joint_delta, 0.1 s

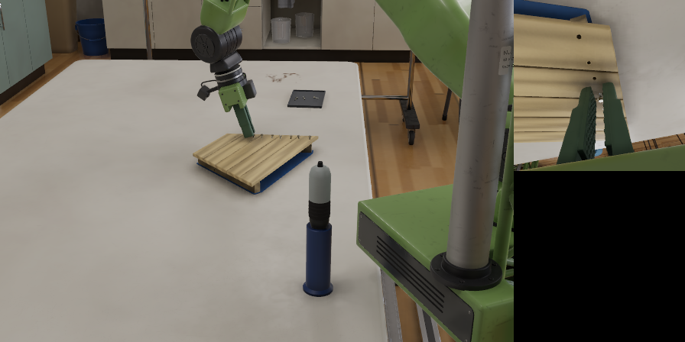R joints -19 48 106 -19 39 153, 769 193 794, -13 -26 -96, 89 -46 1, 11. Torso joints 619. Base. Camera -717 714 1381, 86 -31 -39, -35 -94 -2

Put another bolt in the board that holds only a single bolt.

R500500500500500500510 B500500500
